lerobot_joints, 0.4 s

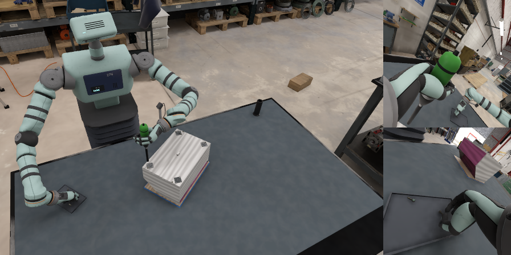R joints 46 43 -31 53 127 -104 -48, 500 -298 13, -21 1 -98, 7 100 -1, 0, tips 15 30 91, 15 49 92, 5 36 63. L joints 61 47 -35 91 125 -50 56, 554 32 364, -33 -91 -25, -94 33 5, 0, tips 12 -34 103, 17 -39 104, 4 -37 101. Torso joints 248. Base. Camera 1314 -112 1151, -64 34 -69, 42 90 5
{"right_j1.pos": 45.7, "right_j2.pos": 43.1, "right_j3.pos": -31.3, "right_j4.pos": 53.3, "right_j5.pos": 126.6, "right_j6.pos": -103.8, "right_j7.pos": -48.0, "right_grip.pos": 0, "right_thumb_x.pos": 14.7, "right_thumb_y.pos": 30.0, "right_thumb_z.pos": 90.8, "right_index_x.pos": 15.1, "right_index_y.pos": 49.5, "right_index_z.pos": 91.9, "right_middle_x.pos": 5.1, "right_middle_y.pos": 36.4, "right_middle_z.pos": 62.5, "left_j1.pos": 61.2, "left_j2.pos": 47.0, "left_j3.pos": -35.1, "left_j4.pos": 91.0, "left_j5.pos": 124.6, "left_j6.pos": -49.6, "left_j7.pos": 55.6, "left_grip.pos": 0, "left_thumb_x.pos": 12.4, "left_thumb_y.pos": -34.3, "left_thumb_z.pos": 102.6, "left_index_x.pos": 17.4, "left_index_y.pos": -39.3, "left_index_z.pos": 103.5, "left_middle_x.pos": 3.9, "left_middle_y.pos": -37.2, "left_middle_z.pos": 101.3, "t1.pos": 247.9, "forward.pos": 0.0, "left.pos": 0.0, "turn_left.pos": 0.0}

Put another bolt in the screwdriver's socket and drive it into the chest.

{"right_j1.pos": 45.5, "right_j2.pos": 41.8, "right_j3.pos": -31.5, "right_j4.pos": 51.8, "right_j5.pos": 125.5, "right_j6.pos": -103.8, "right_j7.pos": -50.8, "right_grip.pos": 1, "right_thumb_x.pos": 14.9, "right_thumb_y.pos": 29.6, "right_thumb_z.pos": 91.0, "right_index_x.pos": 15.0, "right_index_y.pos": 49.8, "right_index_z.pos": 91.9, "right_middle_x.pos": 5.0, "right_middle_y.pos": 36.5, "right_middle_z.pos": 62.7, "left_j1.pos": 61.4, "left_j2.pos": 47.1, "left_j3.pos": -35.2, "left_j4.pos": 91.1, "left_j5.pos": 124.5, "left_j6.pos": -49.7, "left_j7.pos": 55.8, "left_grip.pos": 0, "left_thumb_x.pos": 19.2, "left_thumb_y.pos": -53.4, "left_thumb_z.pos": 94.5, "left_index_x.pos": 15.5, "left_index_y.pos": -20.3, "left_index_z.pos": 92.3, "left_middle_x.pos": 4.0, "left_middle_y.pos": -36.1, "left_middle_z.pos": 100.7, "t1.pos": 247.9, "forward.pos": 0.0, "left.pos": -0.1, "turn_left.pos": 0.0}
